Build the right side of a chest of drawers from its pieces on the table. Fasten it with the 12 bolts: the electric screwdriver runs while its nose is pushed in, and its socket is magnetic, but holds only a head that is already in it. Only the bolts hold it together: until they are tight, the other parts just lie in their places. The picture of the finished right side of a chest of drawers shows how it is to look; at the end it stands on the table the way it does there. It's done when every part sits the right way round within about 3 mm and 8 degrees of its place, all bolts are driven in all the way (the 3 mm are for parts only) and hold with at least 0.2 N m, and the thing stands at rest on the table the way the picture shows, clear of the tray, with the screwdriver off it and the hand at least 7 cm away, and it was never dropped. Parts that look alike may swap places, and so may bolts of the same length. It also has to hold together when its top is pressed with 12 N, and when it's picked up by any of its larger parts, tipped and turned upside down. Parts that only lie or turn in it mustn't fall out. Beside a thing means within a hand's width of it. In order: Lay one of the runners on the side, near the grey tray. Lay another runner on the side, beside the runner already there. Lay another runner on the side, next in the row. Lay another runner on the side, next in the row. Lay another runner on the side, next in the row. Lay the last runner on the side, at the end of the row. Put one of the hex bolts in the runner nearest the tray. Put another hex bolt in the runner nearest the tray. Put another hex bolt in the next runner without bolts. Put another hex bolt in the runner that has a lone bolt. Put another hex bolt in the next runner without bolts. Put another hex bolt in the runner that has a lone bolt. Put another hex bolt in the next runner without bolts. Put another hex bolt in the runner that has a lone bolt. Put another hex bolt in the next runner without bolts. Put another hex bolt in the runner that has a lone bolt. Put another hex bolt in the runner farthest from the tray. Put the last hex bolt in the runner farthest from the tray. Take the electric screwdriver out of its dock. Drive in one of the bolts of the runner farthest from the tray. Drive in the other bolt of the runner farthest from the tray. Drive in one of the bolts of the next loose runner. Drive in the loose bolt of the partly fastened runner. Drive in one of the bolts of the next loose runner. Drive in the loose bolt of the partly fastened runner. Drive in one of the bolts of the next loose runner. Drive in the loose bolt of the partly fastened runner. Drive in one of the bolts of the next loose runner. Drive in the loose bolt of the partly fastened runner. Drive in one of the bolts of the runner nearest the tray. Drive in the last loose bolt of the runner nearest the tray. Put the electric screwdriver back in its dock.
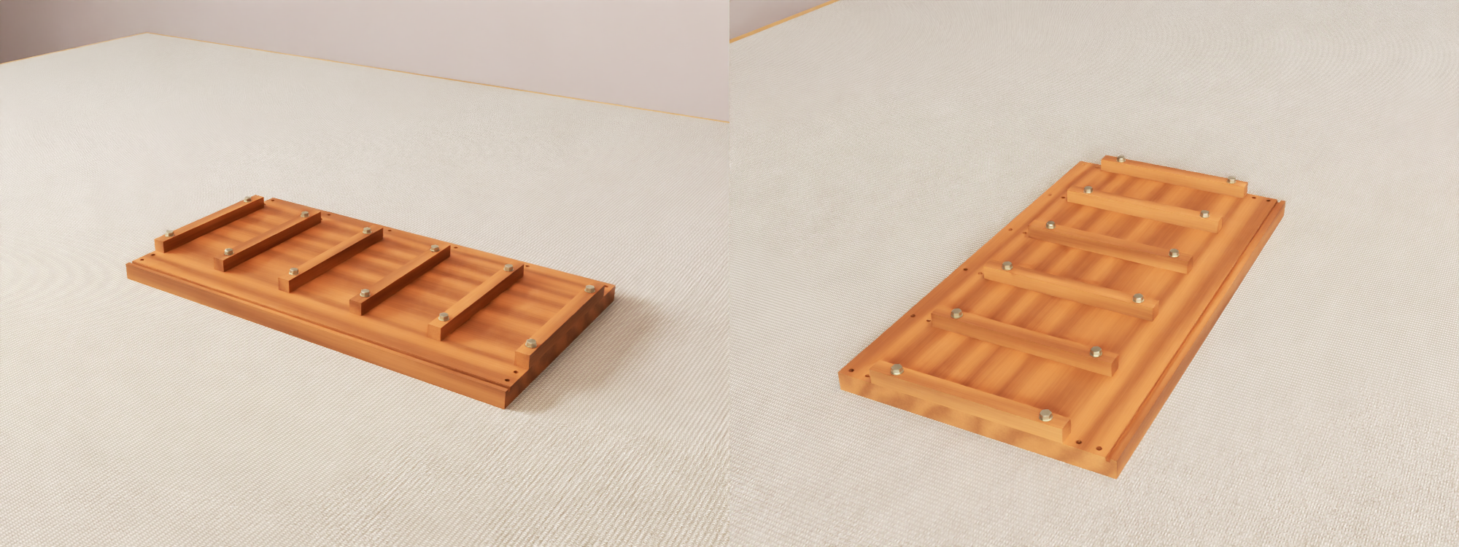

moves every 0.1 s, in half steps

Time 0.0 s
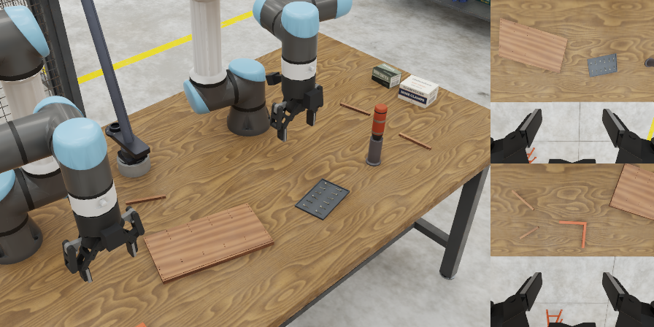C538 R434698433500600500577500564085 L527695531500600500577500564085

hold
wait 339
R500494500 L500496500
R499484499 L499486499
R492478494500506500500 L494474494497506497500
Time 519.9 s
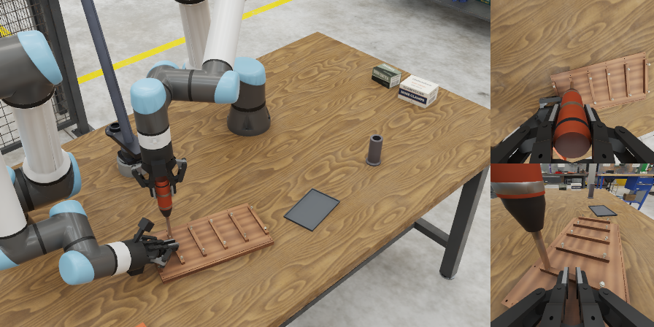C538 R448771514565543562569500428010 L445735526501600500598499517038

hold
hold
hold
hold
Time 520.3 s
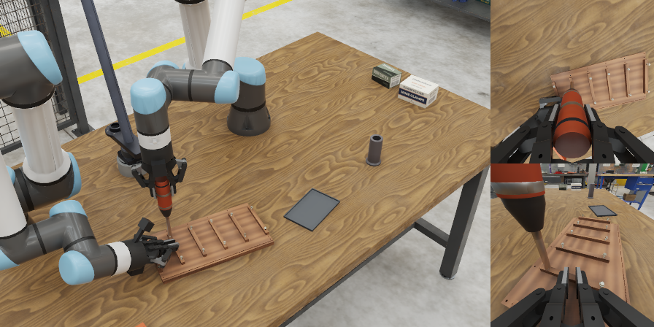C538 R448771514565543562569500428010 L445735526501600500598499517038

hold
hold
hold
hold
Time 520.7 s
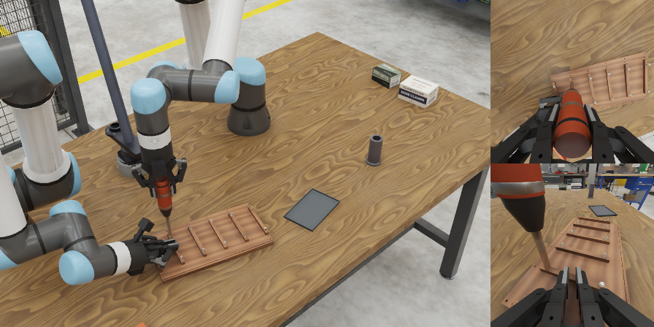C538 R448771514565543562569500428010 L445735526501600500598499517038

hold
hold
hold
hold
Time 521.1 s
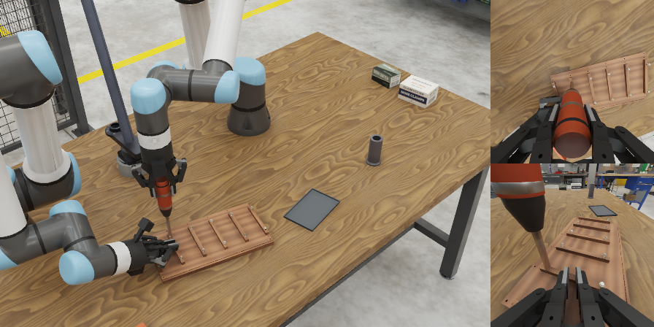C538 R448771514565543562569500428010 L445735526501600500598499517038

hold
hold
hold
hold
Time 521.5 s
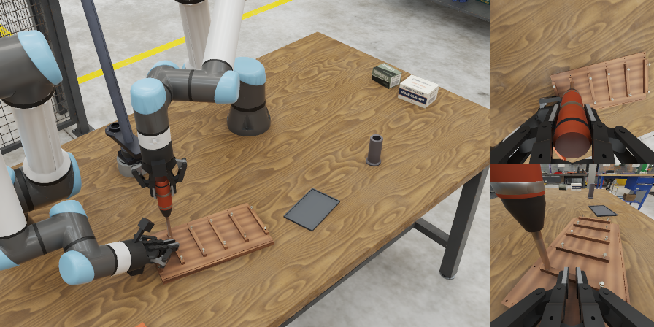C538 R448771514565543562569500428010 L445735526501600500598499517038

hold
hold
hold
hold
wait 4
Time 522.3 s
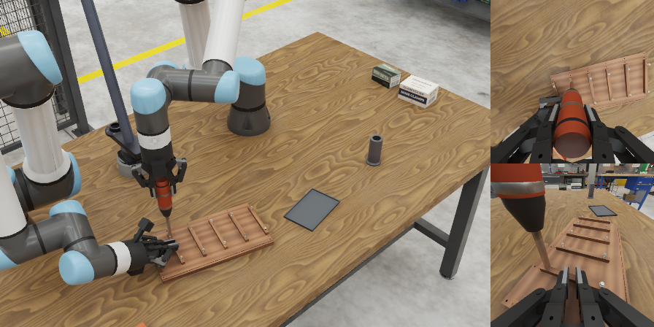C538 R448771514565543562569500428010 L445735526501600500598499517038

hold
hold
hold
hold
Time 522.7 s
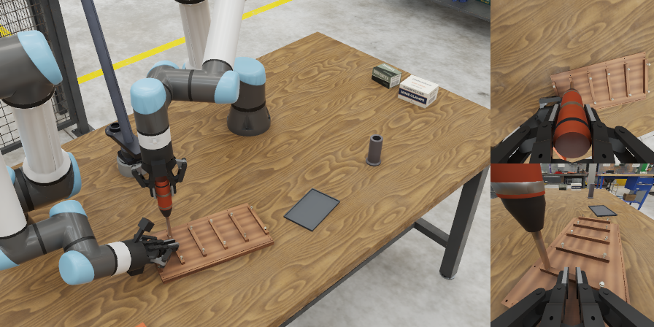C538 R448771514565543562569500428010 L445735526501600500598499517038

hold
hold
hold
hold
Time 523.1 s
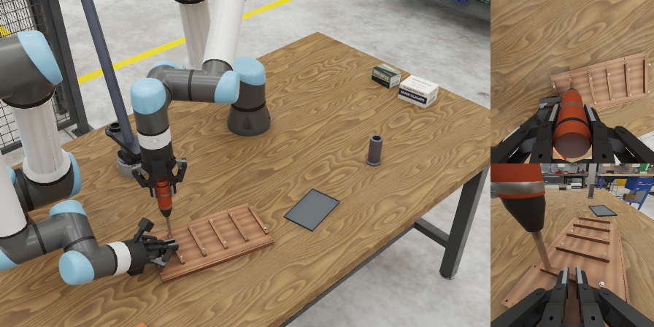C538 R448771514565543562569500428010 L445735526501600500598499517038

hold
hold
hold
hold
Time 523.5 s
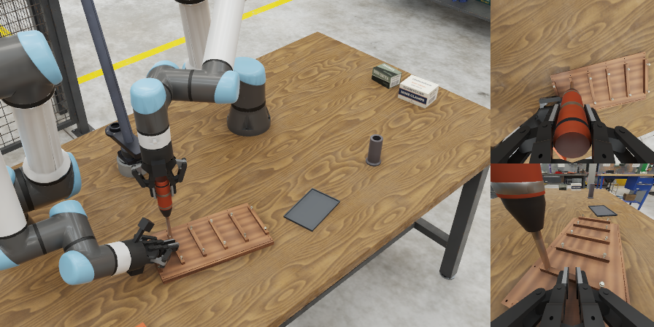C538 R448771514565543562569500428010 L445735526501600500598499517038

hold
hold
hold
hold
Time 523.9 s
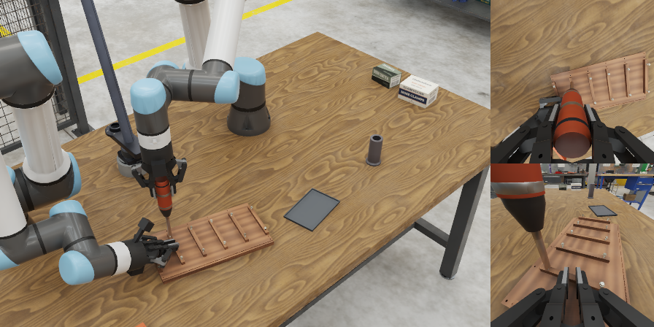C538 R448771514565543562569500428010 L445735526501600500598499517038

hold
hold
hold
hold
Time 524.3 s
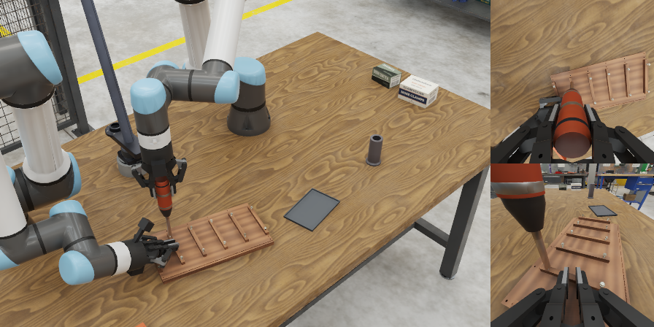C538 R448771514565543562569500428010 L445735526501600500598499517038

hold
hold
hold
hold
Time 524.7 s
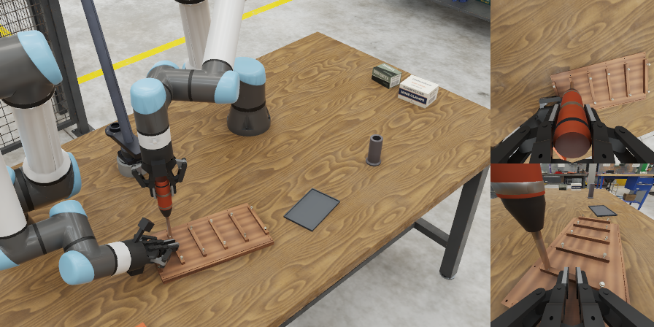C538 R448771514565543562569500428010 L445735526501600500598499517038

hold
hold
hold
hold
hold
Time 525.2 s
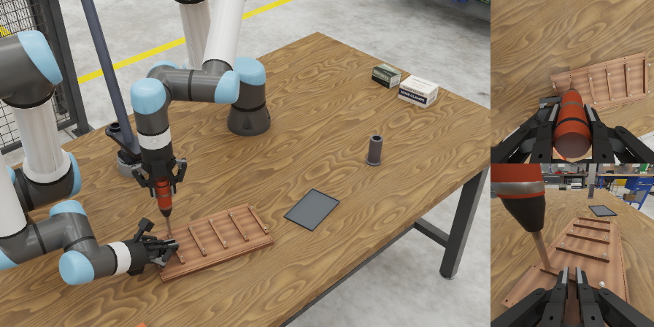C538 R448771514565543562569500428010 L445735526501600500598499517038

hold
hold
hold
hold
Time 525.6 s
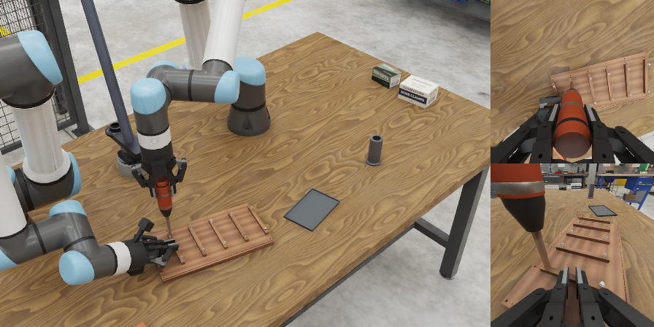C538 R448771514565543562569500428010 L445735526501600500598499517038

hold
hold
hold
hold
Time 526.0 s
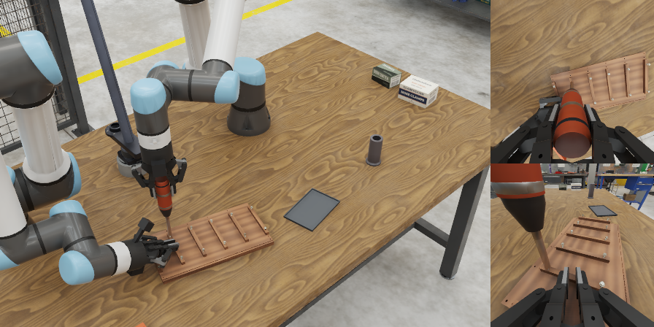C538 R448771514565543562569500428010 L445735526501600500598499517038

hold
hold
hold
hold
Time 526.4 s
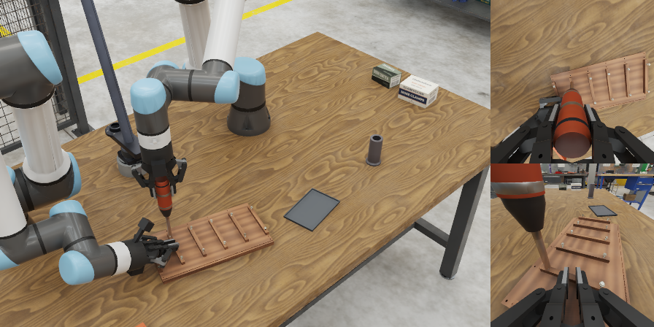C538 R448771514565543562569500428010 L445735526501600500598499517038

hold
hold
hold
hold
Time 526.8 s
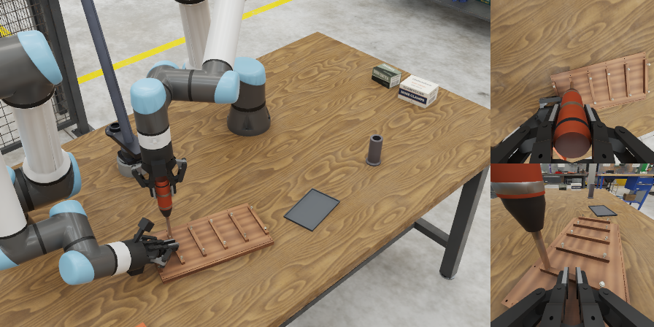C538 R448771514565543562569500428010 L445735526501600500598499517038

hold
hold
hold
hold
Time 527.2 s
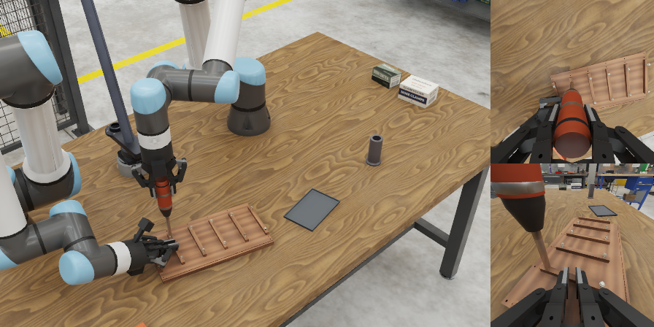C538 R448771514565543562569500428010 L445735526501600500598499517038

hold
hold
hold
hold
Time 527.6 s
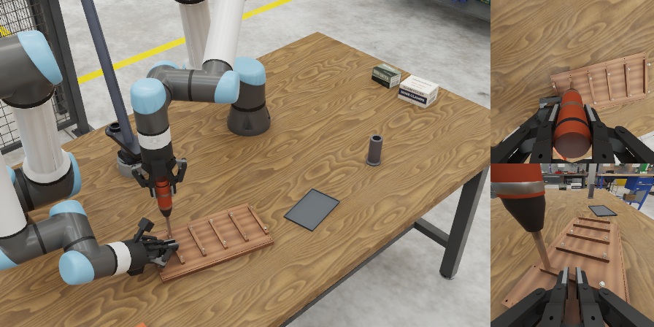C538 R448771514565543562569500428010 L445735526501600500598499517038

hold
hold
hold
hold
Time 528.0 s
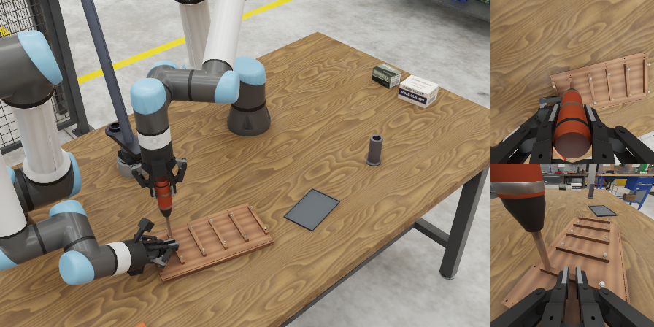C538 R448771514565543562569500428010 L445735526501600500598499517038

hold
hold
hold
hold
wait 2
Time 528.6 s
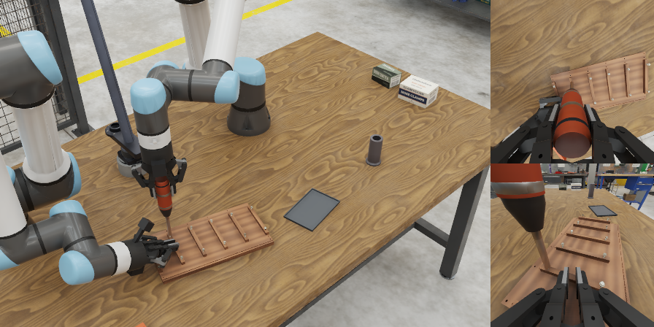C538 R448771514565543562569500428010 L445735526501600500598499517038

hold
hold
hold
hold
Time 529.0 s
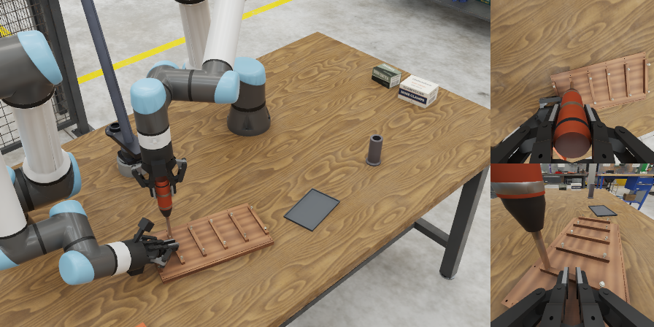C538 R448771514565543562569500428010 L445735526501600500598499517038

hold
hold
hold
hold
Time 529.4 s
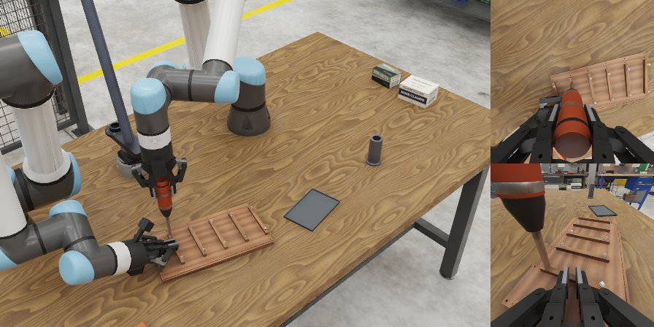C538 R448771514565543562569500428010 L445735526501600500598499517038

hold
hold
hold
hold
hold
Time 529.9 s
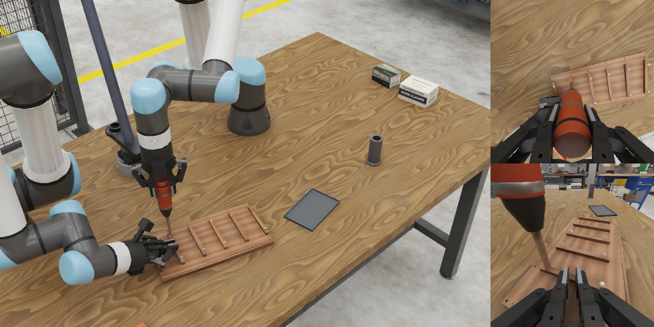C538 R448771514565543562569500428010 L445735526501600500598499517038

hold
hold
hold
hold
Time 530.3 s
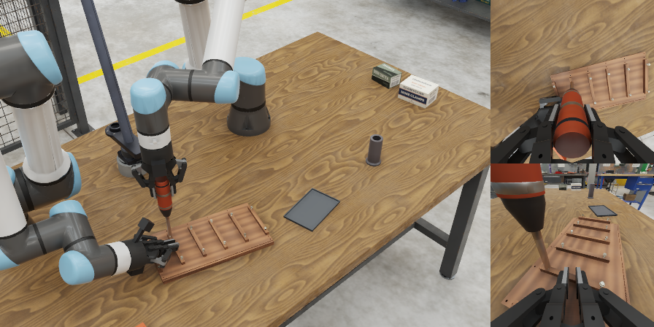C538 R448771514565543562569500428010 L445735526501600500598499517038

hold
hold
hold
R500496500500502500500
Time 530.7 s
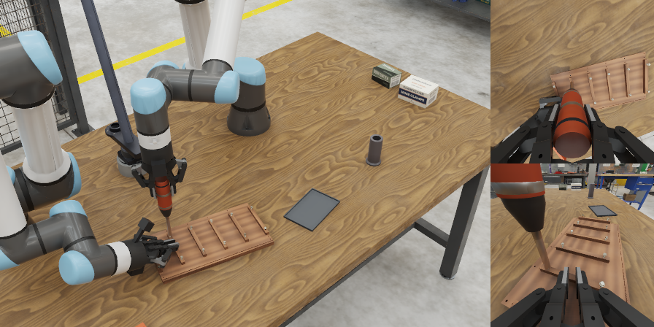C538 R448771514565543562569500428010 L445735526501600500598499517038

R500490500500504500500
R501490501501512501500
R503498503501522501500
R501502504500522500500
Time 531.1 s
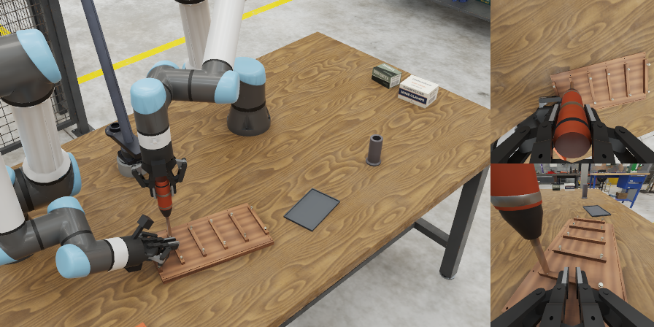C538 R448770514569544558564500423010 L445735526501600500598499517038

R499506504500516500500
R499510501500510500500
R500510500
R500508500
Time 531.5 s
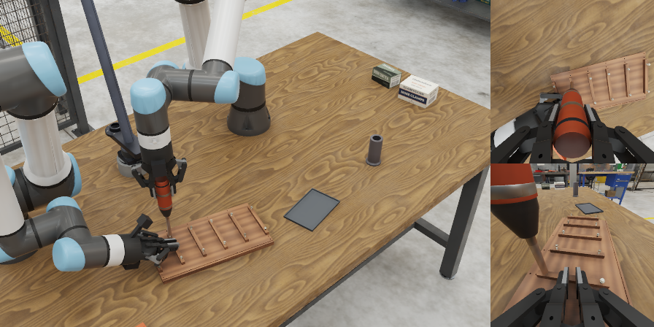C538 R448771515574544550556501417010 L445735526501600500598499517038

R499506501
hold
hold
hold
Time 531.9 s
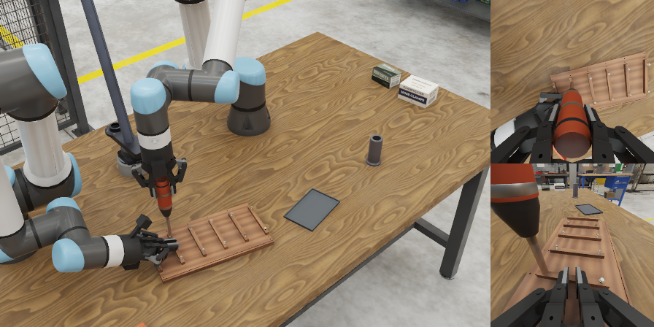C538 R448771515575543550556500417010 L445735526501600500598499517038

hold
hold
hold
hold
